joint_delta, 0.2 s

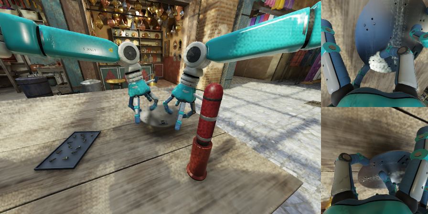R joints 84 21 -83 62 97 -65 -35, 536 -3 52, 0 25 -97, 0 97 25, 33, tips 0 -23 111, 96 0 108, 0 23 111, -91 0 113. L joints 75 37 -73 72 -88 71 -43, 550 120 56, 0 -25 -97, 0 -97 25, 34, tips 0 24 111, 96 0 108, 0 -24 111, -96 0 108. Torso joints 394. Base. Head 7 25. Camera 170 12 258, 90 11 -42, 13 -99 0

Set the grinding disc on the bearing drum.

R531520522530512468519485t500507496i500500500m500500500r497500497 L531518515527520530519485t500500500i500500500m500510494r500500500 B500500500
